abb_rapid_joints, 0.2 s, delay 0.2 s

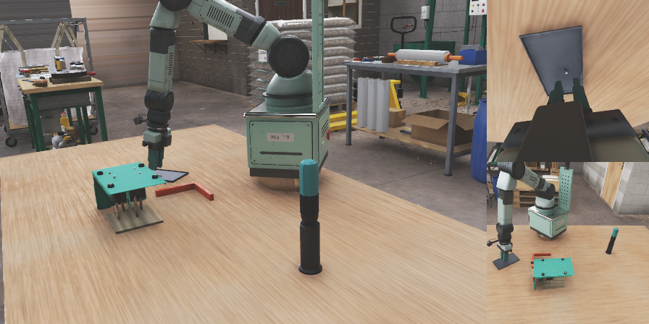R joints -13 52 -5 117 -79 0 -85, 447 31 44, 19 -3 -98, 10 100 -1, 22. Camera -294 1335 479, 30 -91 -29, -95 -30 -5
MoveAbsJ [-13.2,52.4,-4.7,116.9,-79.1,-0.3,-84.5], vmax, fine, tool0;
g_MoveTo 21.7;

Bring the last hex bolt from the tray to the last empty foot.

MoveAbsJ [-22.6,56.3,-16.1,116.2,-71.9,-10.1,-89.9], vmax, fine, tool0;
